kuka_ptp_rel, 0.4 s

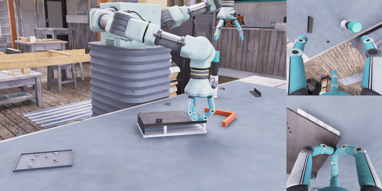R joints 89 24 -108 59 -109 87 -140, 634 -219 50, 2 -2 -100, 86 -52 3, 0, tips 0 -9 132, 6 4 132, -6 5 131. L joints 129 65 -108 120 -108 121 -77, 373 331 295, 0 0 -100, 0 -100 0, 142, tips 0 82 147, 71 -41 147, -71 -41 147. Torso joints 314. Base. Camera 1189 -981 389, -71 65 -26, 67 74 1

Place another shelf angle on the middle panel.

R: PTP_REL {A1 0.18, A2 0.23, A3 -0.02, A4 0.59, A5 -0.08, A6 0.06, A7 0.32}
R: GRIP(4.0)
R: SET_thumb({thumb_x 0.0, thumb_y -9.4, thumb_z 4.6})
R: SET_index({index_x 8.8, index_y 6.2, index_z 5.7})
R: SET_middle({middle_x -8.6, middle_y 5.9, middle_z 5.6})
L: PTP_REL {A1 0.03, A2 0.03, A3 0.01, A4 0.05, A5 0.00, A6 0.02, A7 0.01}
